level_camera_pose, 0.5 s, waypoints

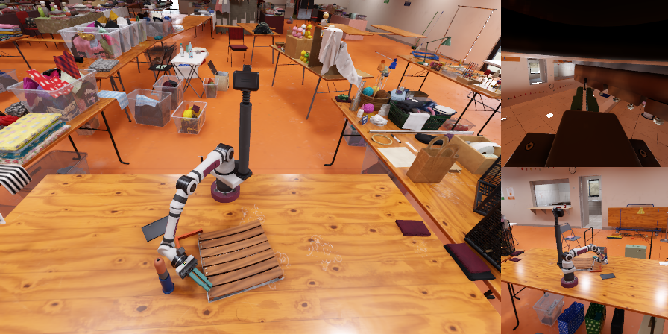R -120 920 412, 80 10 -59, 59 -3 80, 6. Camera 979, 3 62 78, 100 -5 0
R470730353580510441559497580006

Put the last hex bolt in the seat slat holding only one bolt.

R470730353580511441560497580016
